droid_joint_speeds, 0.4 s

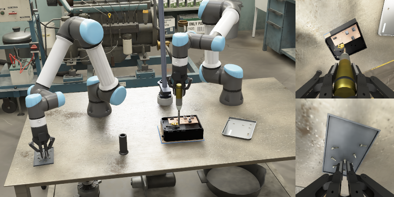R joints -50 20 121 145 79 -70, 523 -697 31, 20 7 -98, -35 94 -1, 8. L joints 35 8 93 102 90 7, 432 -3 267, 0 -1 -100, 47 88 -1, 37. Camera 2127 -376 1045, -90 11 -43, 14 99 -3

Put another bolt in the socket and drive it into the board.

[0.00, 0.01, 0.00, 0.01, 0.00, 0.00, 1.00, 0.00, 0.00, 0.01, 0.02, 0.00, 0.00, 0.68]
